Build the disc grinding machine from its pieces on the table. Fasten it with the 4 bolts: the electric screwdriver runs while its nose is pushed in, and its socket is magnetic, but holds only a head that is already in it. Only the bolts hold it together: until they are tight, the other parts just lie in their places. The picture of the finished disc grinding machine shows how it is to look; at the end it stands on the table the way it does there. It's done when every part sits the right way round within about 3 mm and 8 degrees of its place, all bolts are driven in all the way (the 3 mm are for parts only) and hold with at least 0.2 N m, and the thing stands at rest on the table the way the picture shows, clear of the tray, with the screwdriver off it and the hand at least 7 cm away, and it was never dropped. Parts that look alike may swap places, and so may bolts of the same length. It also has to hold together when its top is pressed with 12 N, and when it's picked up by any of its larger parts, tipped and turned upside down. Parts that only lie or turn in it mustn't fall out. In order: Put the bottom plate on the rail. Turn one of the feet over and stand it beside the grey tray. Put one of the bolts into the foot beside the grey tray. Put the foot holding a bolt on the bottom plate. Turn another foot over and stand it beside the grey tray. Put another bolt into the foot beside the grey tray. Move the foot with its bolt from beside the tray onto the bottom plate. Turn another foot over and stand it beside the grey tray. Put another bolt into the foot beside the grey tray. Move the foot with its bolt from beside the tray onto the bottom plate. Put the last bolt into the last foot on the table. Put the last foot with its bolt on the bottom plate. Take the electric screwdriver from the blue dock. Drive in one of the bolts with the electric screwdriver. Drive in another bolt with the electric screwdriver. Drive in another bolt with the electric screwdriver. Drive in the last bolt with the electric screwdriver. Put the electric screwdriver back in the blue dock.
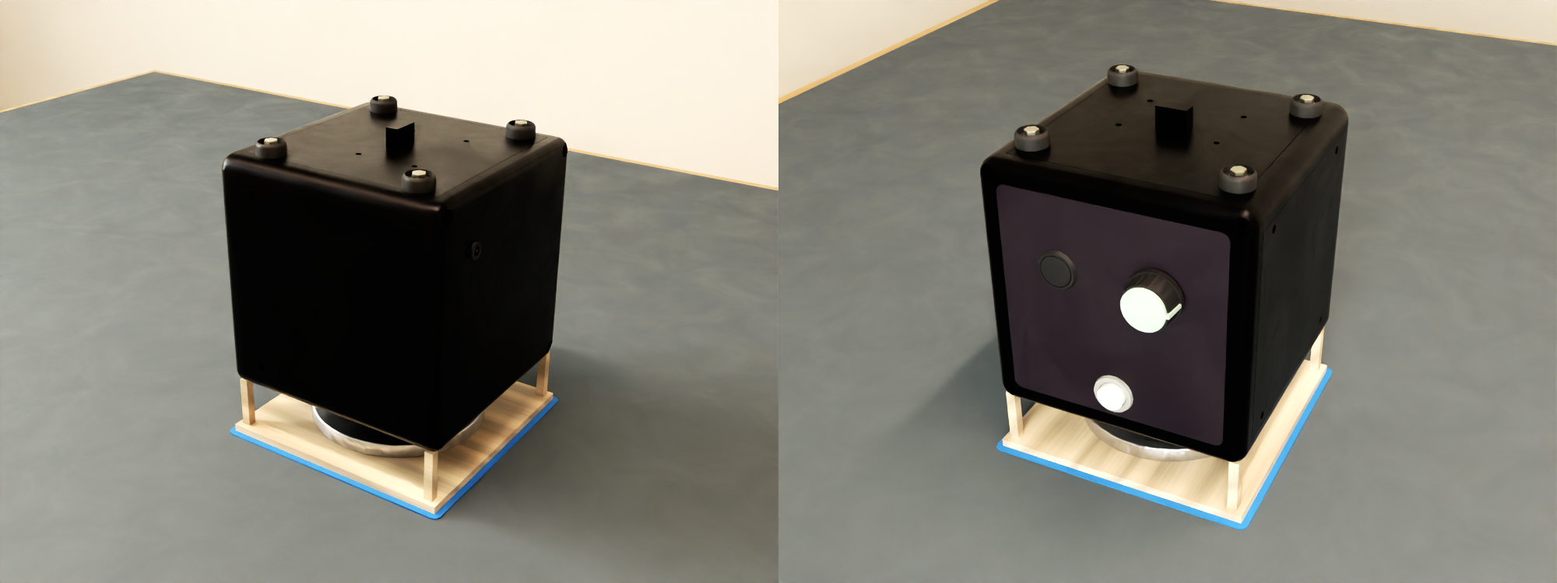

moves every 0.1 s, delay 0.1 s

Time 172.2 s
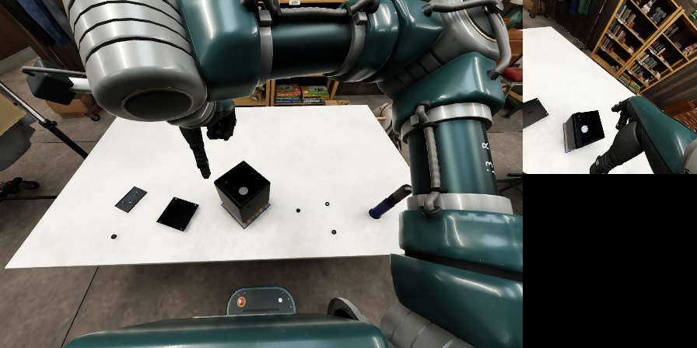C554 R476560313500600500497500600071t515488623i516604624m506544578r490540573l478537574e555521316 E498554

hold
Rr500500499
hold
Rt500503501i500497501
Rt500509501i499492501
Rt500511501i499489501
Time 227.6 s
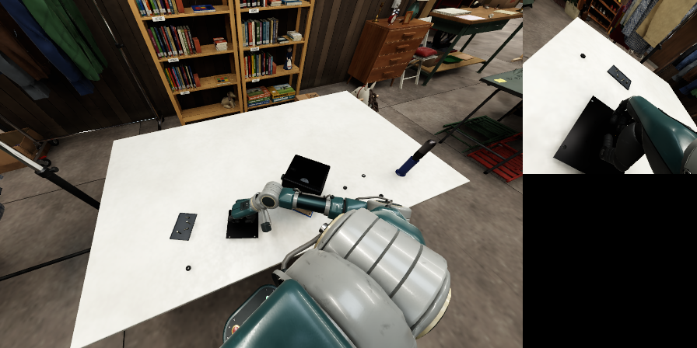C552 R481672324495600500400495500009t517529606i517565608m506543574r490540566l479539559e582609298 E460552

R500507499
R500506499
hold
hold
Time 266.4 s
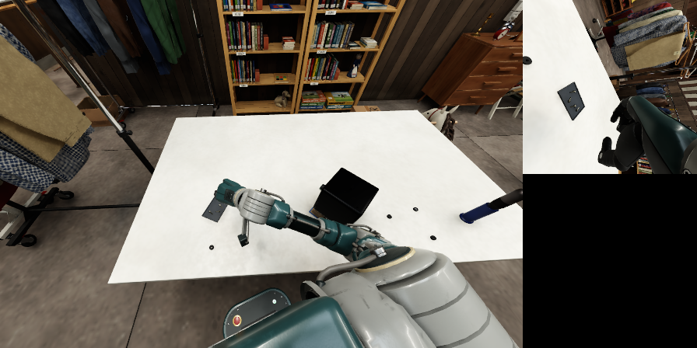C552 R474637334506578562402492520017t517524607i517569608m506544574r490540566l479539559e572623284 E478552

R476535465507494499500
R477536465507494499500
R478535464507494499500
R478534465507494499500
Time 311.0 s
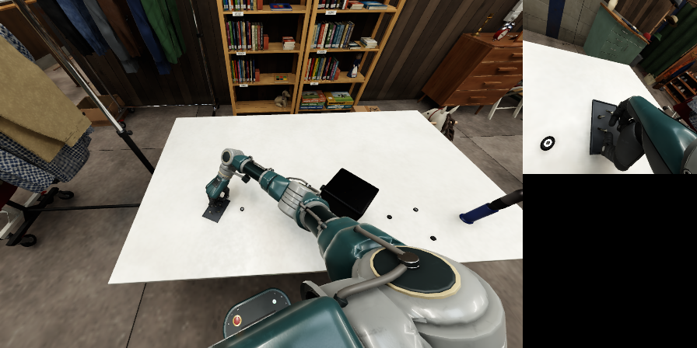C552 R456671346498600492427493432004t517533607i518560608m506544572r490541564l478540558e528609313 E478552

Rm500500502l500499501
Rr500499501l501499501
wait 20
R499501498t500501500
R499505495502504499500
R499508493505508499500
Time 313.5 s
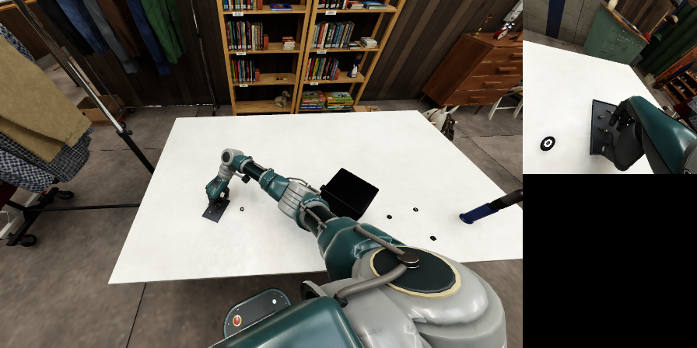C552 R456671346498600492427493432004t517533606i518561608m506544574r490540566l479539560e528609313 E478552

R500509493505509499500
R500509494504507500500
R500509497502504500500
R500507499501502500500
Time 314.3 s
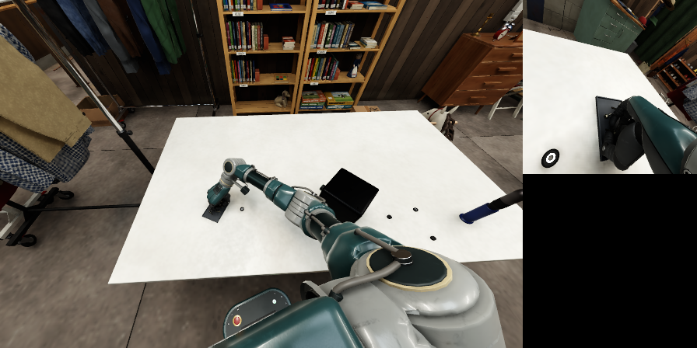C552 R456678344499600499419498441003t517534606i518560608m506544574r490540566l479539560e533614309 E478552

Rt500503500i500496500
Rt500504500i500495500
hold
Ri500495500
Rt500502500i500495500
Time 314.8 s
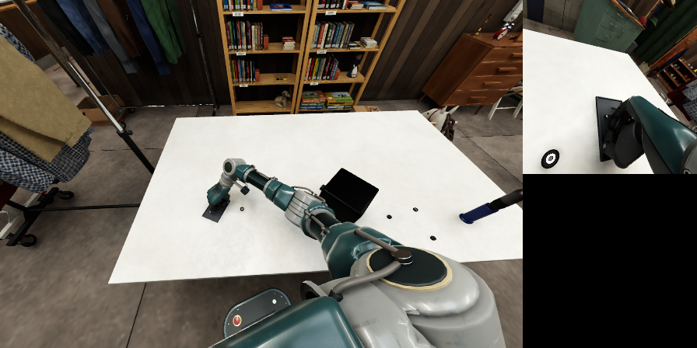C552 R456678344499600499419498441000t517537606i519556608m506544574r490540566l479539560e533614309 E478552

hold
R500499499t500499500i500499500
R500495499t500501499i500499499m500500499l500500499
R500491499m500500497r500500498l500500498
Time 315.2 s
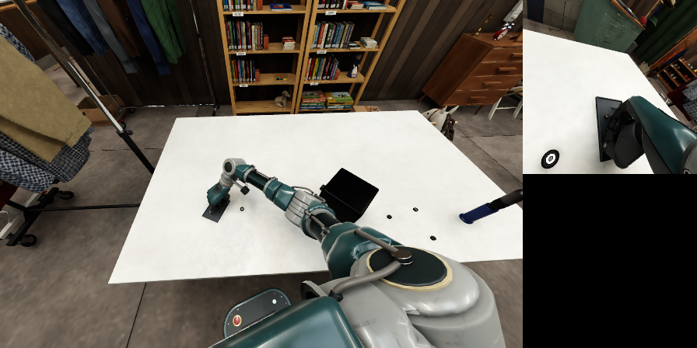C552 R456678344499600499419498441000t517538607i519553608m506544574r490540566l479539560e533614309 E478552

R500488499t500502499i500498499r500500497l500500497
R500489499m500500497
R499492499m500500497r500500498l500501498
R499495499r499501498l500501498
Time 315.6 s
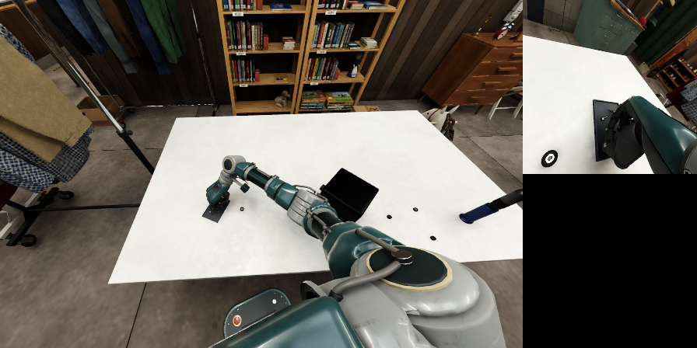C552 R456673344499600499419498441000t517538606i519553608m506544571r491540563l479539557e535614309 E478552

Rm500500498
hold
Rr500501499
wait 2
R500499499
hold
Ri500498499
hold
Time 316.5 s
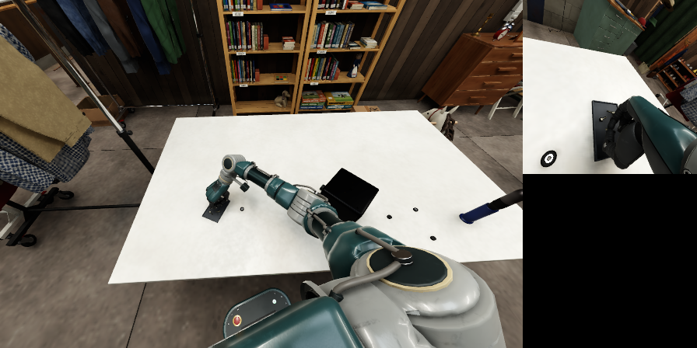C552 R456673344499600499419498441000t517538606i519553608m506544568r490541561l479540555e535614309 E478552

hold
hold
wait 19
R505496500500496500500
R512491501500492501500
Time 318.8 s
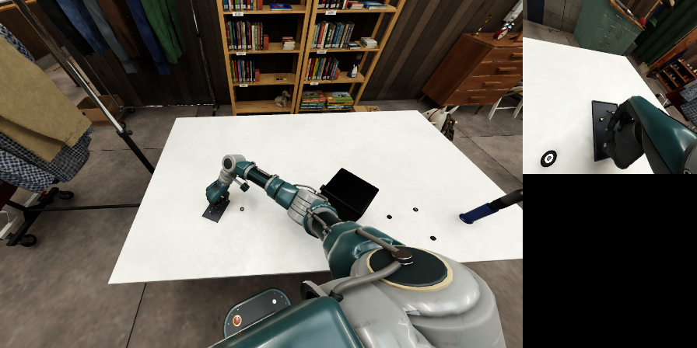C552 R456672344499600499419498441000t517538606i519552608m506544568r490541561l479540555e535614309 E478552

R519489503500488501500
R523490503500485500500
R525492503499484500500
R525495503499485500500
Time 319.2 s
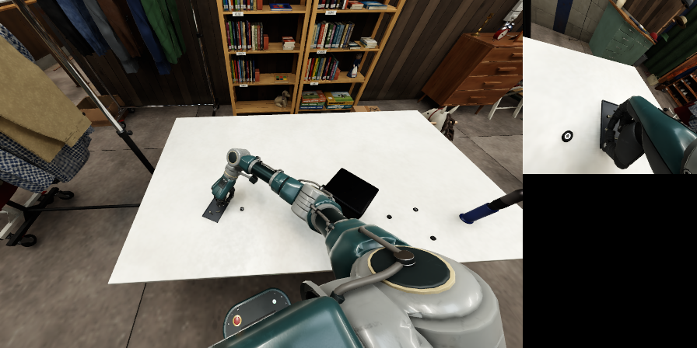C552 R465668346498600499432498427000t517538606i519552608m506544568r490541561l479540555e538612312 E478552

R525498503499485500500
R525499502499485500500
R525500502499484500500
R526502502499484500500
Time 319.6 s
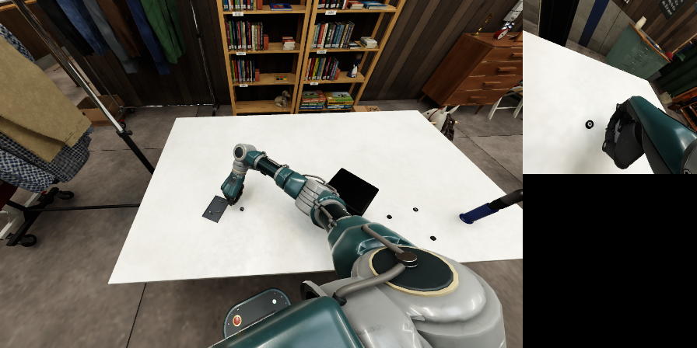C552 R475668347498600497450496414000t517538606i519552608m506544568r490541561l479540555e541609314 E478552

R525505503499484500500
R524508503499484500500
R522511503499484500500
R521514502499485500500
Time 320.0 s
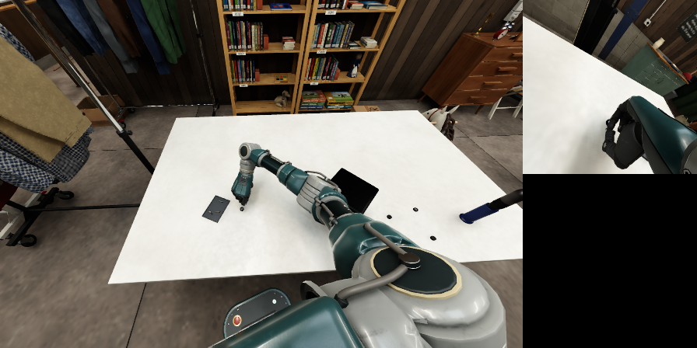C552 R486670349498600495472494404000t517538606i519552608m506544568r490541561l479540555e541606316 E478552

R515515501499487500500
R508514500500490500500
R502511499500494499500
R500508498
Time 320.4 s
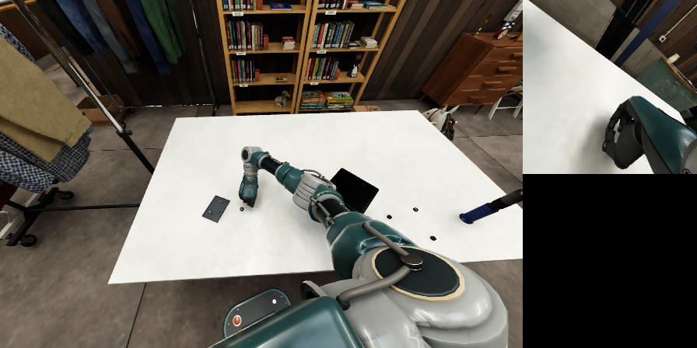C552 R492677349499600493489493401000t517538606i519552608m506544568r490541561l479540555e538605317 E478552

hold
R500501499
Rt500501500i500499499
Rt500499500i500501500
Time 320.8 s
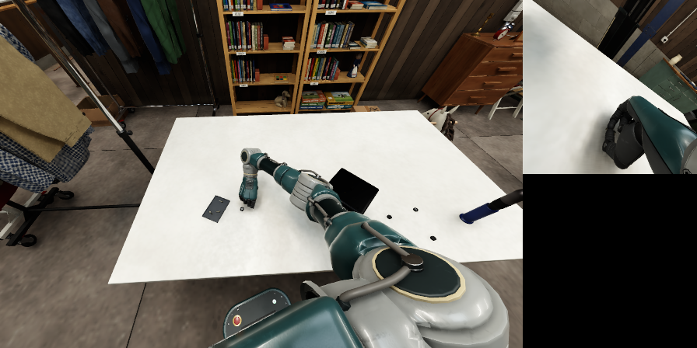C552 R492678349499600493490493401000t517538606i519552608m506544568r490541561l479540555e536605317 E478552

hold
Rt500497500i500502500
Rt500497500i499503500
Rt500495500i499504500
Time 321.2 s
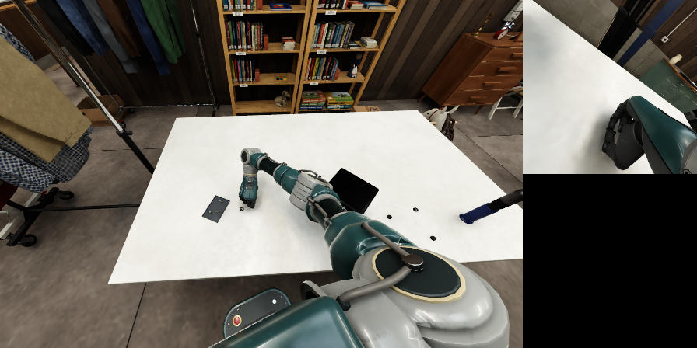C552 R492679349500600493489493401000t517537606i519554608m506544568r490541561l479540555e536605317 E478552

Rt500494501i499507500m500500502r500500502l500500502
hold
Rm500500502
Rt501498501m500500502r500500502l500500502
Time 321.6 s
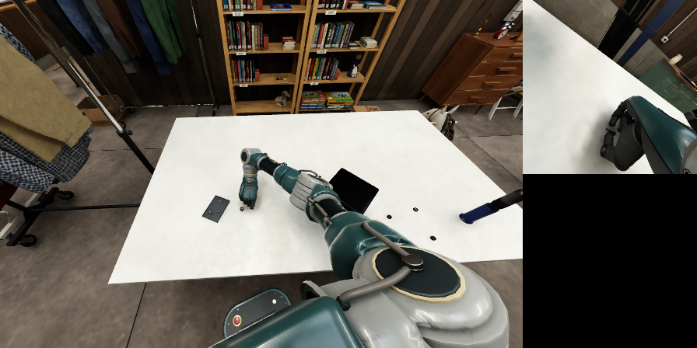C552 R492678349500600493489493401005t517532606i518561608m506544570r490541562l478540557e536605317 E478552

R500495499500503500500t501498501m500500502r500500502
R500489498500507500500m500500502r500500502
R500489498500512500500t500501500m500500502e517500500
R500494498500516500500t500503500m500500502r500499501l501499501
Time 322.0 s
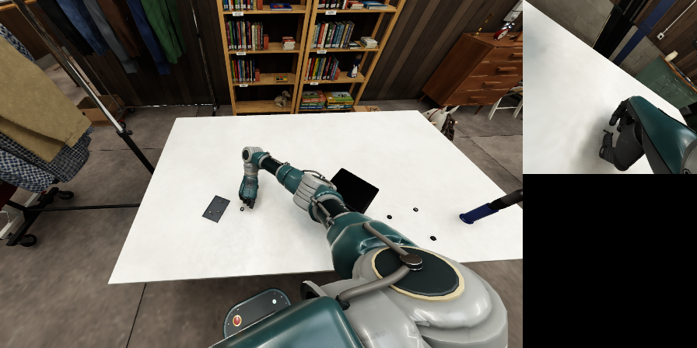C552 R492676349499600493483493402007t518530607i518562608m506544572r490541565l478540558e539605317 E478552

R500497499500518500500r500499501
R499498499500519500500
R499499499500520500500
R500499499500520500500
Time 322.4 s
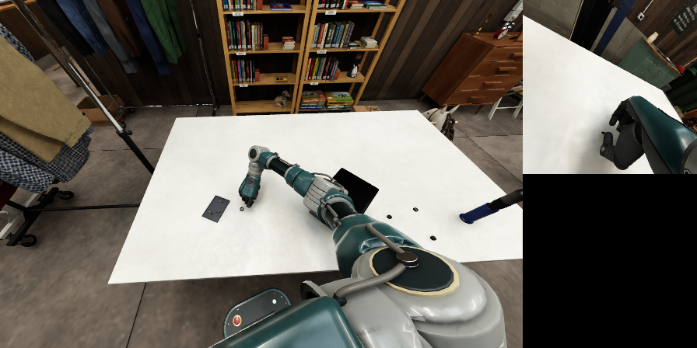C552 R491675349498600493461493408005t518533607i518562608m506544574r490540566l479539559e546607315 E478552

R500499499500519500500
R500499499500519500500
R499499499500519500500
R500499499500519500500
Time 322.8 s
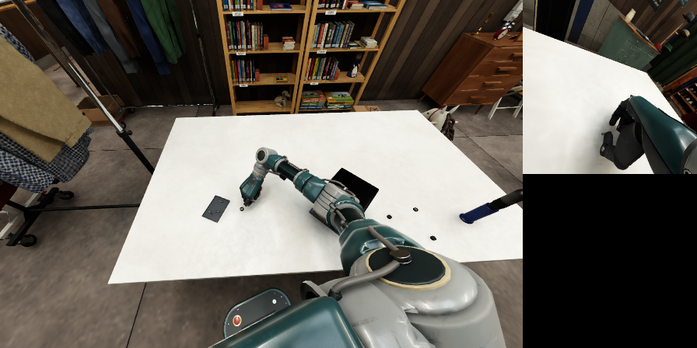C552 R491674350496600494433493426004t518533607i518562608m506544574r490540566l479539559e553610311 E478552

R500499498500519500500
R501499498500519500500
R500499499500519500500
R500499499500520500500
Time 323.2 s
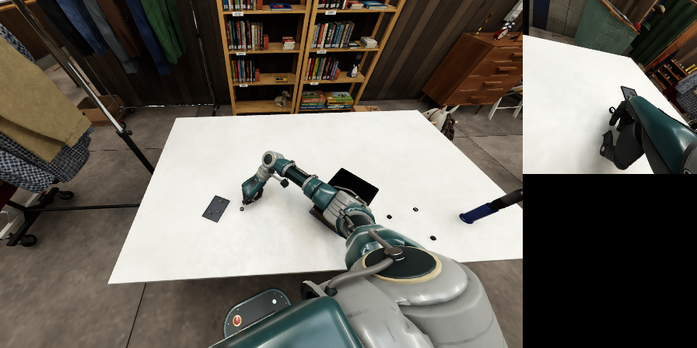C552 R492674349495600495415493447004t518533607i518562608m506544574r490540566l479539559e561613306 E478552

R499499498500520500500
R500498499500519500500
R500498499500519500500e516501489
R500499499500519500500
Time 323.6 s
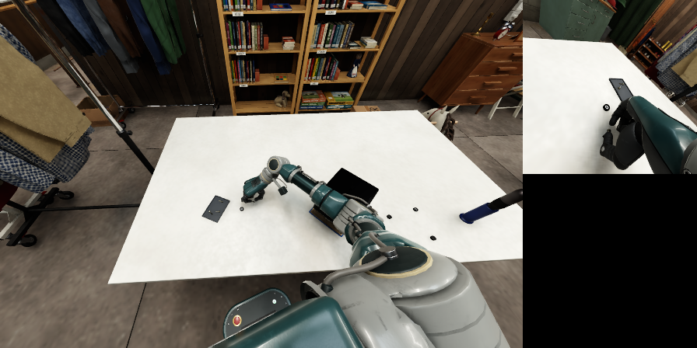C552 R491674350494600496404493474004t518533607i518562608m506544574r490540566l479539559e567615300 E478552

R500500498500519500500
R500499498500519500500
R500499499500519500500
R500499499500519500500
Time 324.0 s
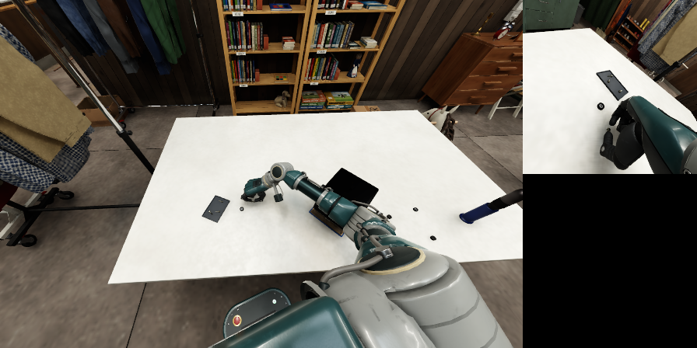C552 R492674350493600497400493502004t518533607i518562608m506544574r490540566l479539559e573616295 E478552

R500499498500519500500
R500499498500519500500
R500499498500519500500
R500499498500520500500
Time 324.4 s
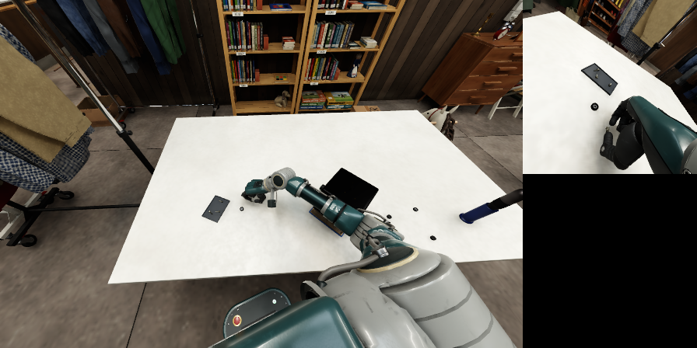C552 R492673349492600499405493529004t518533607i518562608m506544574r490540566l479539559e577617290 E478552

R500499498500520500500
R500499498500519500500
R500499498500519500500
R500499498500519500500
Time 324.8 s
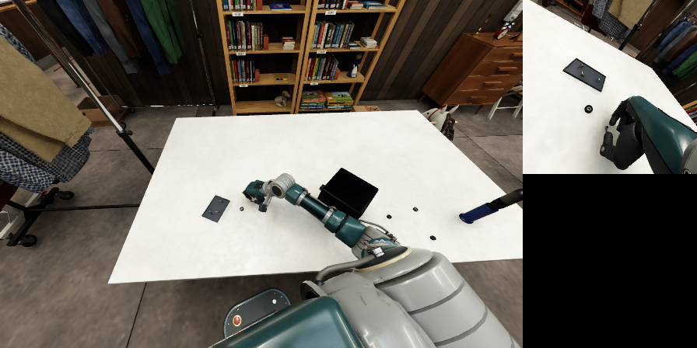C552 R492673349492600501417493555004t518533607i518562608m506544574r490540566l479539559e577621283 E478552

R500499498500519500500
R500499499500519500500
R499499498500520499500
R499499498500520499500e477516476
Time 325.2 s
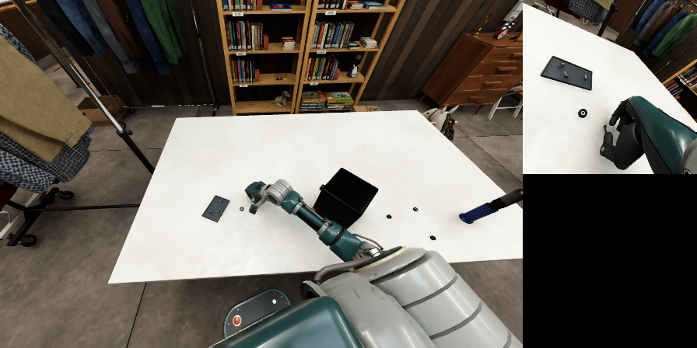C552 R492673349492600502436493576004t518533607i518562608m506544574r490540566l479539559e573626274 E478552

R500499498500519500500
R500499498501519500500
R500499498500519500500
R499499498500519500500
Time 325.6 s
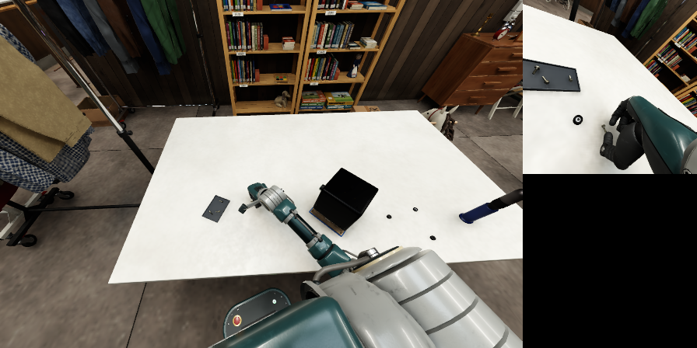C552 R493673349493600504460493591004t518533607i518562608m506544574r490540566l479539559e563632265 E478552

R500499498500519499500
R499499497500519499500e482505492
R499499498500519500500e491502500
R500499499501518500500e493501503
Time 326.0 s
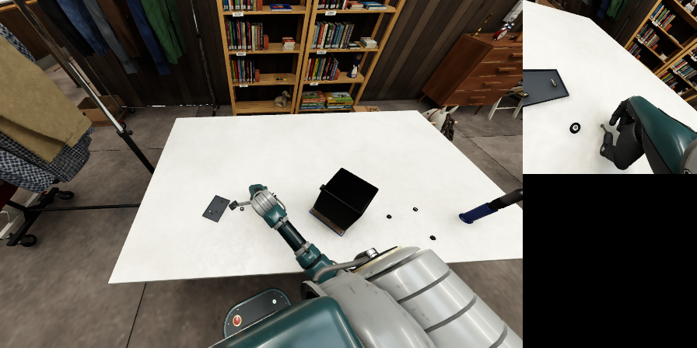C552 R493672348494600506487494599004t518533607i518562608m506544574r490540566l479539559e553636259 E478552

R500499498500515500500e493501503
R499499498500511500500e495500504
R499499499500507499500e499499505
R499499499500504499500e502499506
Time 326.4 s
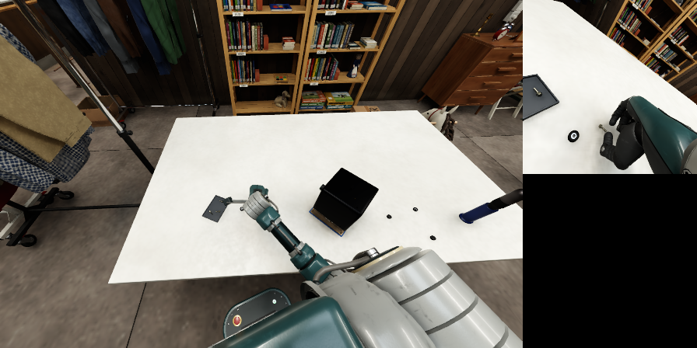C552 R493672348495600507506493600004t518533607i518562608m506544574r490540566l479539559e551636260 E478552

R500500499500502500500
R500500499
hold
hold
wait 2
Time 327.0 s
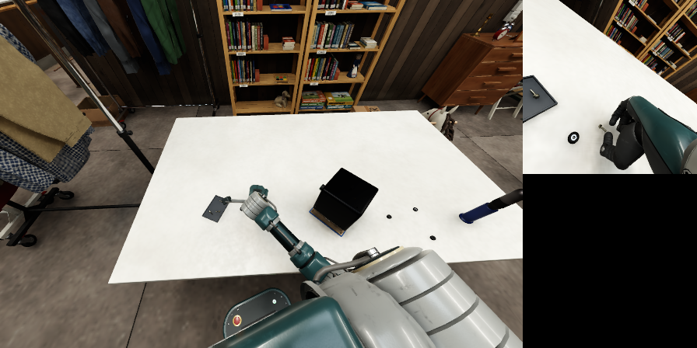C552 R493672348495600507510493599004t518533607i518562608m506544574r490540566l479539559e551636261 E478552

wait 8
R499500499500501498500e501499505
R498501500500503495500e500498513
R497502501500505491500e494498518
R496503502499506487500
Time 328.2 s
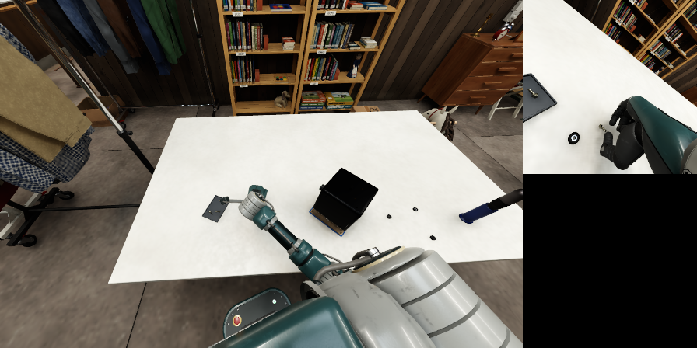C552 R493673349500600507513493599004t518533607i518562608m506544574r490540566l479539559e551635263 E478552

R495504502498507485500e481498523
R494503502498508485500e482495529
R496503503498508485500e483493530
R496503503498507485500
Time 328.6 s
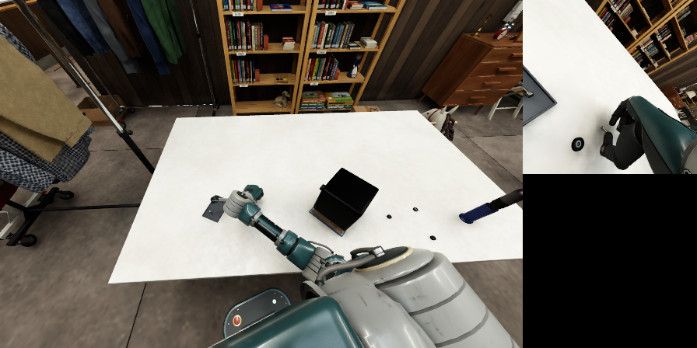C552 R492674350522598504522492597004t518533607i518562608m506544574r490540566l479539559e545634273 E478552

R497504502498506487500e479495518
R496504501498504491500
R498505501499503495500
R499505499
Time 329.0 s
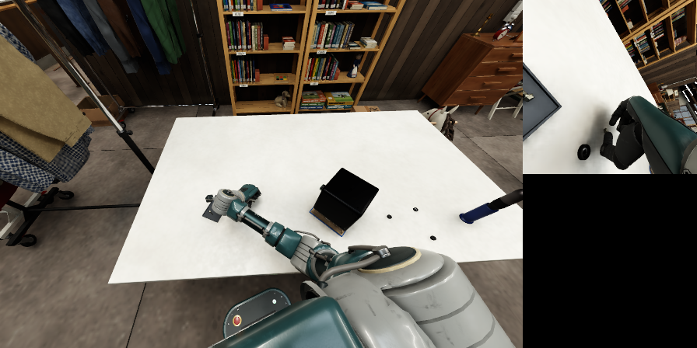C552 R491676351537593498528490596004t518533607i518562608m506544574r490540566l479539559e537632281 E478552

R500505499
R500504499
R499503499
hold
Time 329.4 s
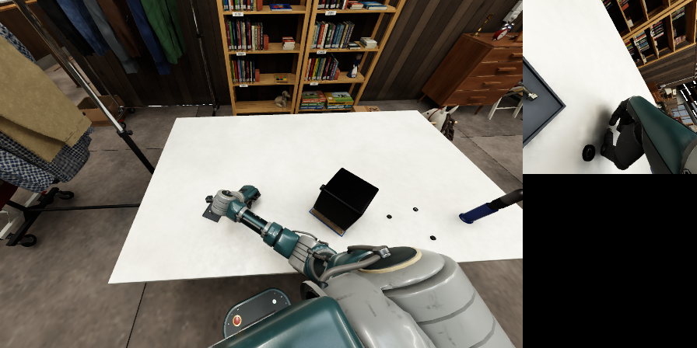C552 R491678351538592498528490595004t517533606i518562608m506544574r490540566l479539559e535632281 E478552

hold
Ri500498500
Rt501503500i501495500
R500502499500500499500
Ri501495500
Rt501502501i500495500
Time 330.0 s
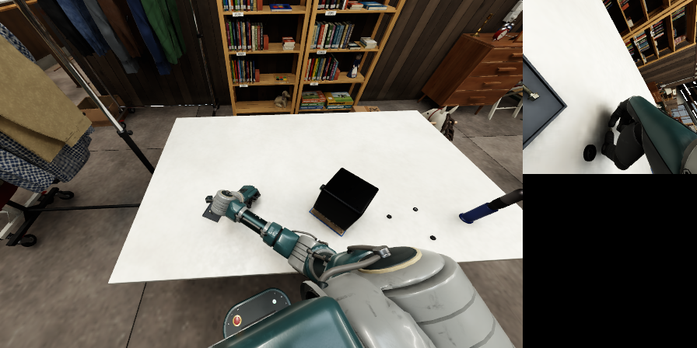C552 R491678351538592498528490595000t517535606i519557608m506544574r490540566l479539559e535632281 E478552

Rt501502501
Rt501498500i499500500
Rt501500499i500498499
Rt501503498i501496498m500500497r500500497l500500497
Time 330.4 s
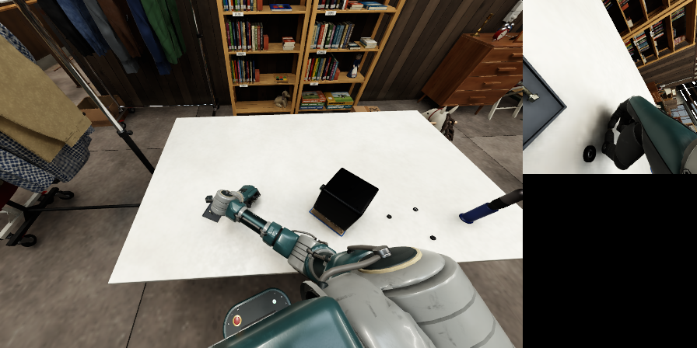C552 R491678351538592498528490595000t517536606i519556608m507544574r490540566l479539559e535632281 E478552

Rt501503499
Rt501504499m500500497r500500497l501500497
Ri501495498m500500497r500500497l501501498
R500500498m500500497l501501498
